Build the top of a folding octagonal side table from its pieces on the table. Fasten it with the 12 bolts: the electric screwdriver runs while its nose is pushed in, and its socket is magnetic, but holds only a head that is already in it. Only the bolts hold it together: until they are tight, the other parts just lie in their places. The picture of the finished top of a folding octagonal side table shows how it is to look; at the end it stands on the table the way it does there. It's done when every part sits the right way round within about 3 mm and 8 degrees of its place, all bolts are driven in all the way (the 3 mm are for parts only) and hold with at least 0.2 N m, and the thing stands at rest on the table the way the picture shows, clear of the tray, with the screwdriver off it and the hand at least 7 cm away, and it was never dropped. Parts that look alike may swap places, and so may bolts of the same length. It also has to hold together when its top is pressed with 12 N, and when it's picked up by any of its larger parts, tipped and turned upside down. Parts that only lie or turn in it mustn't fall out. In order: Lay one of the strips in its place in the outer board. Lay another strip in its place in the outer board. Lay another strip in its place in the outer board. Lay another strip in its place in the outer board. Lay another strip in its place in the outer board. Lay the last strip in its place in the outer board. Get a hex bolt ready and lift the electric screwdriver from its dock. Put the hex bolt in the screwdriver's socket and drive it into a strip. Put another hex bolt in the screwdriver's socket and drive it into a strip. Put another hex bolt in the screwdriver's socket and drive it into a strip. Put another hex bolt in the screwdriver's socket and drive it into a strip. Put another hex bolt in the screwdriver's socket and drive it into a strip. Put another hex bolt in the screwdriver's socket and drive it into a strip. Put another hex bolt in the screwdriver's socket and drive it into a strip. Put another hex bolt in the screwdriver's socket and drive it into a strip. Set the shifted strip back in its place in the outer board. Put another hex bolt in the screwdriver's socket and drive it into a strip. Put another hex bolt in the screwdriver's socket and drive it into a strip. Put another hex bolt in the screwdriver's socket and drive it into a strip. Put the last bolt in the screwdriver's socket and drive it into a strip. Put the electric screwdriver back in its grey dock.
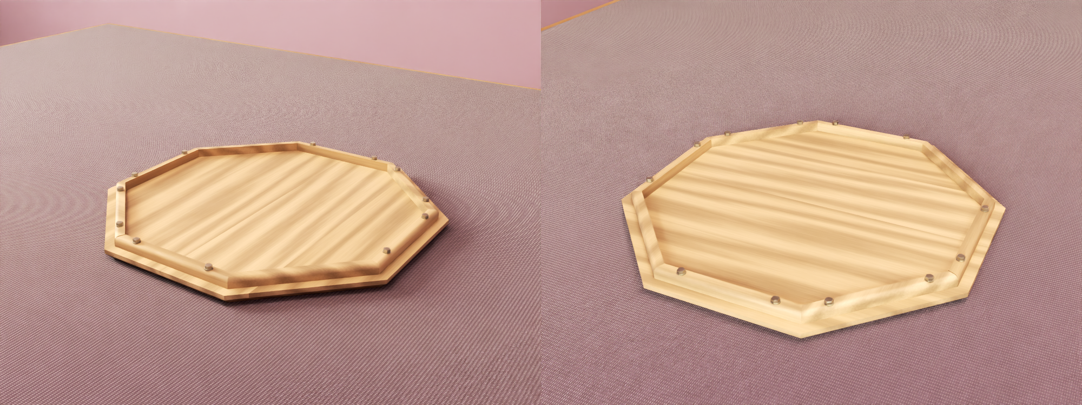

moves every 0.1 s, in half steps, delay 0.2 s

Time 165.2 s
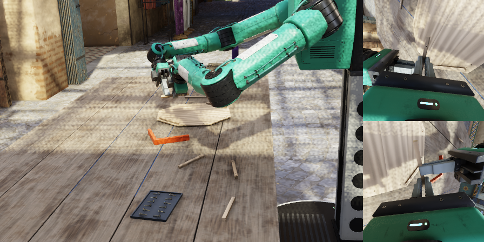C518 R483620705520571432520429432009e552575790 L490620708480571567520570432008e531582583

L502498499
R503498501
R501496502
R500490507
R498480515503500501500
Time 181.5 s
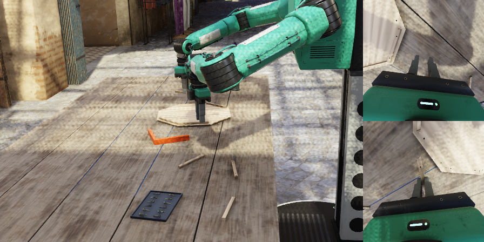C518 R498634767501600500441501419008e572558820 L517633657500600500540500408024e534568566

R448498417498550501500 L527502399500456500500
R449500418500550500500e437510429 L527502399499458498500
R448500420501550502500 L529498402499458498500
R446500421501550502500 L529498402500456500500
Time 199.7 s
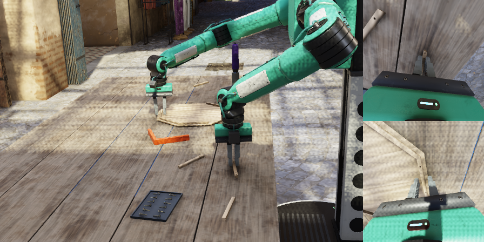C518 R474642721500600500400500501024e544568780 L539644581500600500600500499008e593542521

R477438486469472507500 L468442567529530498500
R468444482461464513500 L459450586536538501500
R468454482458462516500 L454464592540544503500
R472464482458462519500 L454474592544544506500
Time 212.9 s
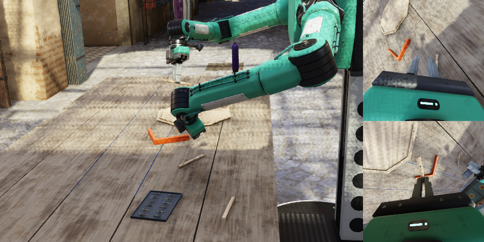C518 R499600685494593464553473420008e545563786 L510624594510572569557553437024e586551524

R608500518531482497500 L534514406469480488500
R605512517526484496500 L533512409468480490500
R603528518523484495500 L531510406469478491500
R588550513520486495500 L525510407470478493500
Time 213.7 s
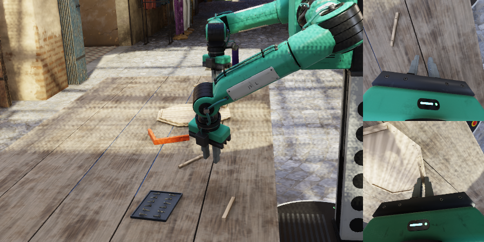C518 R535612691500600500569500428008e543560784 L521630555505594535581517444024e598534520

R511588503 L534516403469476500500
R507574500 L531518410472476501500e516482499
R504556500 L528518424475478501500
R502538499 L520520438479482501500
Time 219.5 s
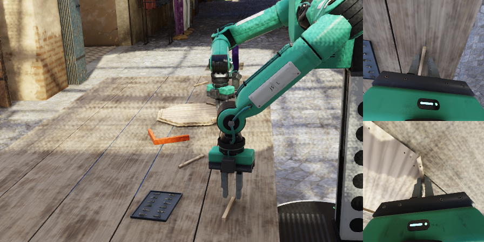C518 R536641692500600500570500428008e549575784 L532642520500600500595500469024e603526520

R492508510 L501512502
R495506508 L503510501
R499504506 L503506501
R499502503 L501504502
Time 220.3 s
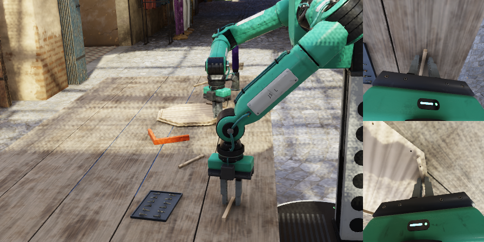C518 R533643694500600500570500428008e550576785 L532646521500600500595500469024e602529520

R503506501
L501498502498500501476
hold
hold
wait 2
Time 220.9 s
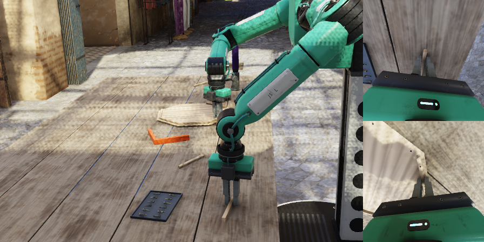C518 R533643694500600500570500428008e550576785 L532646521499600500595500469009e601529520

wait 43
R503506501498500501514
R503506501498500501510
hold
hold
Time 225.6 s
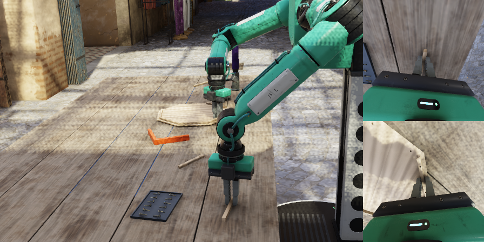C518 R534644694500600500570500428020e550576785 L532646521500600500595500469009e602529520

R501502502500500500506
R501494502 L501490502
R498484501 L502480503
R495462503498502501500 L498464513502502499500
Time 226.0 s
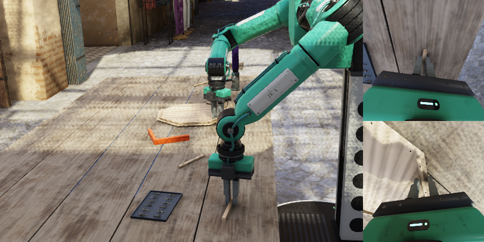C518 R533644694500600500570500428024e550576785 L532646521500600500595500469009e602529520

R488442507497504499500 L497448525503504501500
R469432519493510497500 L492446555506508501500
R444430530489518497500 L488454583509512504500
R427440538485522495500 L487466600512514504500
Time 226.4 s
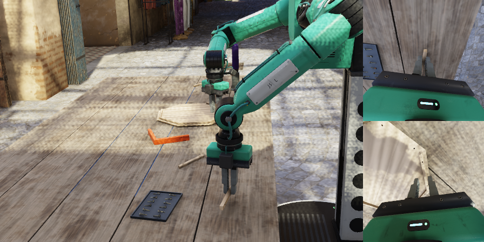C518 R530633696501600498567498426024e549571788 L530636527499600502594501466009e604524520

R420450542480524491500 L489474603512514504500
R420458545474524488500 L486484606512516504500
R420460545468524487500 L480488604512516504500
R421460544461524482500 L478490605510516505500
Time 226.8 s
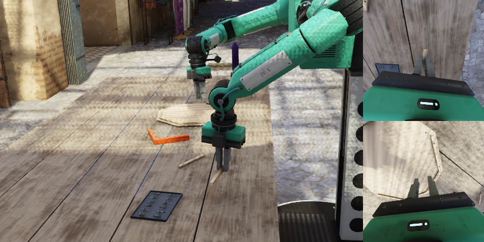C518 R512621705506598483552482417024e553566797 L527631549497599510590508456009e604525520

R422462541454522479500 L481490606511514507500
R429468537453520477500 L484490607513514506500
R438474529453518477500 L484490607511516507500
R455490511462514481500 L483490605511516507500
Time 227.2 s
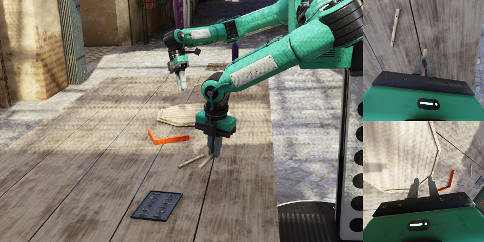C518 R495613713515586451533449421024e557570801 L522629571494598519584515448009e598533520

R472508494473510486500 L482488603511514507500
R490514485486504492500 L482486603512514509500
R502514487 L483486605511514510500
R505506492500500500500 L486488606511514510500
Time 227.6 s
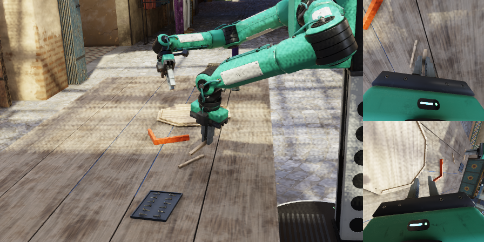C518 R488614713520571433520430432024e558575798 L518627594492596528576524440009e591545522

L489492603510514508500
R503500501 L489494603510514508500
L486494603511514510500
L487494604511514510500e444560539
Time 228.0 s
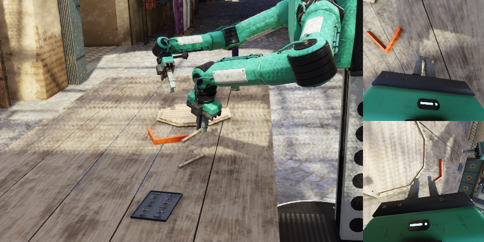C518 R488615712520571433520430432024e557576797 L515625614489593535569532435009e583555525

L487492607511514510500
L484490607512514511500
L484490604510512513500
L486492606509512511500
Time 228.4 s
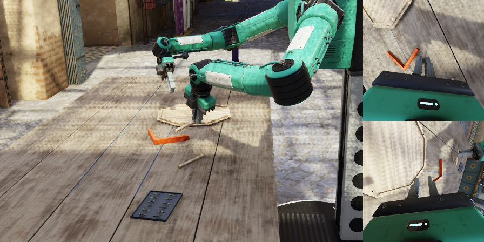C518 R488615712520571433520430432024e557576797 L510624639487588545557544431009e568571536

L482492608509514511500
L482492608510514513500e443544568
L485492608510512513500
L486490606510512513500
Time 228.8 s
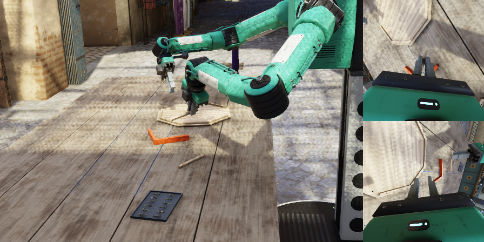C518 R488615712520571433520430432024e557576797 L506623662484584552546553429009e556583551

L484488604510512513500
L483490602510512513500
L485494601508512514500
L486494596508510514500e465520573
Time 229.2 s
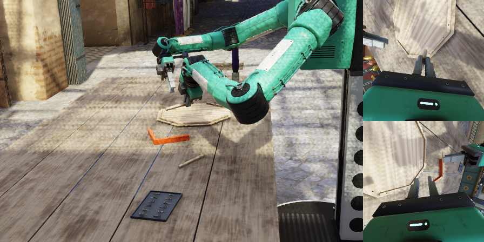C518 R488615712520571433520430432024e557576797 L502621685482578560535562429009e547591567

L487490588510508513500
L490490575509508511500
L493494556505506508500
L495494538504504507500
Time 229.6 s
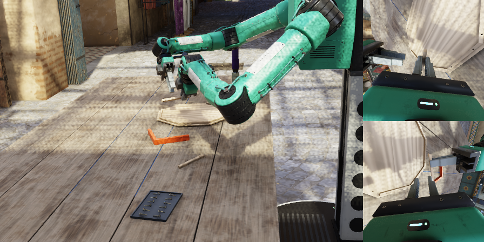C518 R488615712520571433520430432024e557576797 L499620704480573566524569431009e540595582

L499496524
L500496512501502502500
hold
L502498499
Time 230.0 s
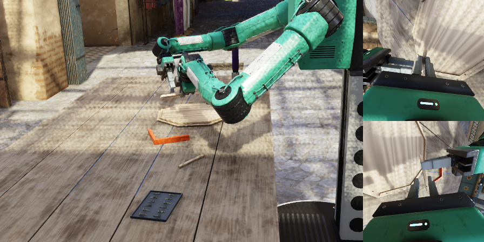C518 R488615712520571433520430432024e557576797 L498619711480571568520571432009e539596587

hold
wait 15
R505500497
R509502492
R509506488498502501500
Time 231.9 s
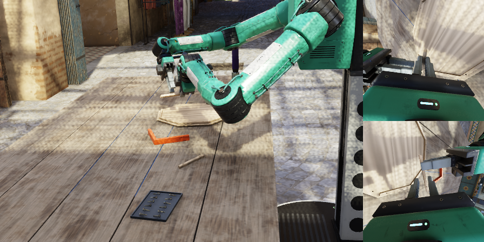C518 R489615712520571433520430432024e557576797 L498619711480571568520571432009e539596587

R507510484
R505512485500500500500
R504508488
R504506491
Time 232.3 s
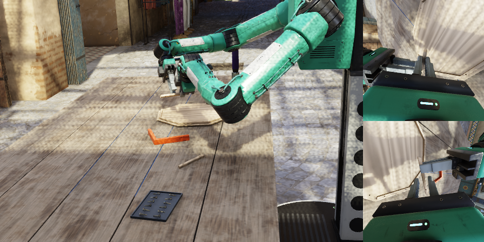C518 R490617709519571432520429432024e558578797 L498619711480571568520571432009e539596587

R505504492
R504502495
hold
R501498497500500500476
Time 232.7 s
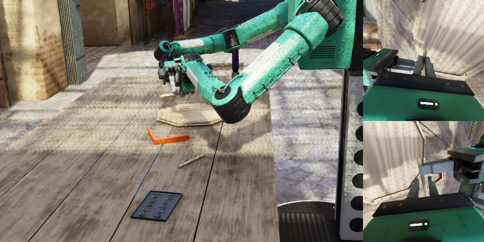C518 R490619708520571432520429432024e558579796 L498619711480571568520571432009e539596587

hold
hold
hold
hold
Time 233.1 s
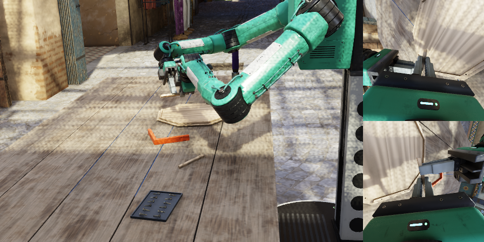C518 R490619707520571432520430432008e557579796 L498619711480571568520571432009e539596587

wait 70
L501500502500500500514
L501500502500500500513
R503498501
hold
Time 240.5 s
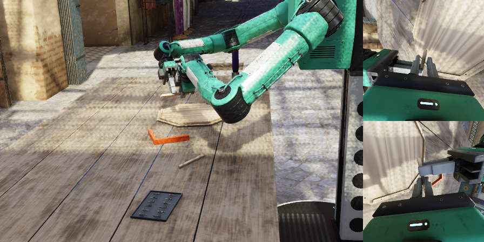C518 R490619707520571432520429432008e557579796 L498620711480571568520570432022e539596587

L502494496
L505490490
L506486475498504504500
L505484455492510510505
R500500504502500503500 L505486436486522518500
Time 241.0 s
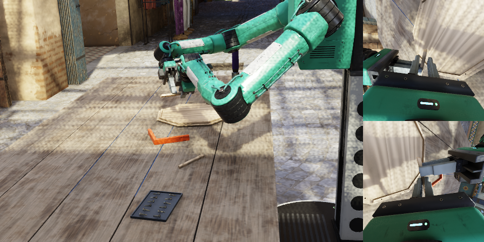C518 R490619707520571432520429432008e557579796 L498619709480571568520570432022e539595585

R498502513506498506500 L507494416478534525497e501448433
R496506528514492510500 L507502406476542529500
R492510545521488515500 L510506407474544530500
R488518564530482521500 L511510408473546529500
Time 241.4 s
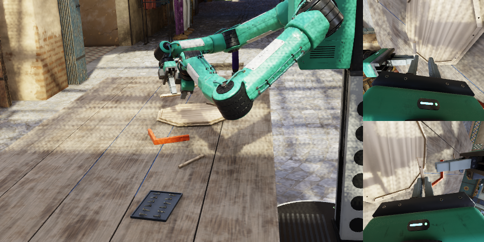C518 R490620709519573435523432430008e557577797 L499617694481576562495562422024e540585571

R481526580540476527500 L509512408472548527500
R481528587543474527500 L507514409473550524500
R482530589546472525500 L508514410473550524500
R486532587545470524500 L509512412474552523500
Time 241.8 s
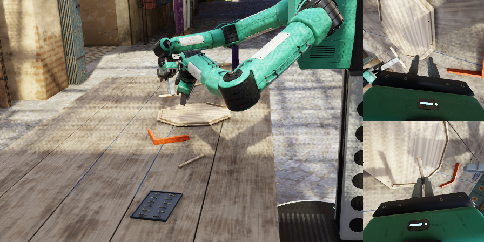C518 R486624724513590457544456421008e557570800 L501619674484584552455541420024e545575557

R487534581542472519500 L510512414475552520500e521460459
R488536568535478514500 L510514414476552518500
R488534550527484509500 L507514416476554518500
R493528530518490506500 L504516415477554516500
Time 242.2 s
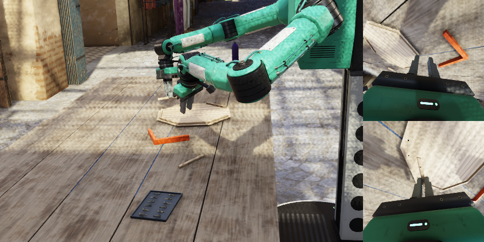C518 R482632742503599489565490424008e556565802 L502622654488591541422517439024e550567547

R500522514 L503516414476556515500
R503514505501498502500 L504516412477556512500
L503516411479556511500
R503498501500500500500 L506516411479558508500
